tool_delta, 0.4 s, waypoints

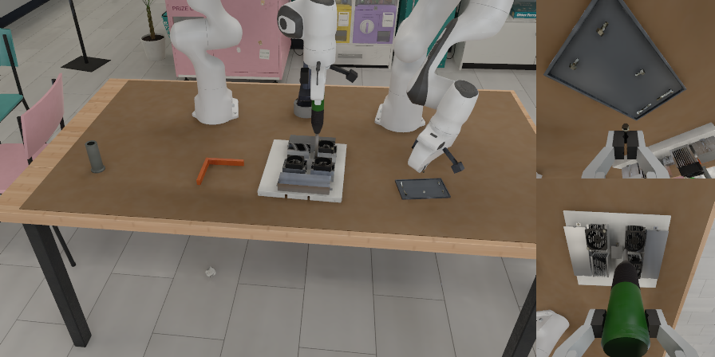R 128 648 1302, 1 100 1, -13 1 -99, 37. L 447 870 1244, -28 96 5, -66 -15 -73, 2. Camera 939, -2 59 81, 100 3 0

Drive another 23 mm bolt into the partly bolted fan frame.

R500500503500500500463 L496504498495489467502
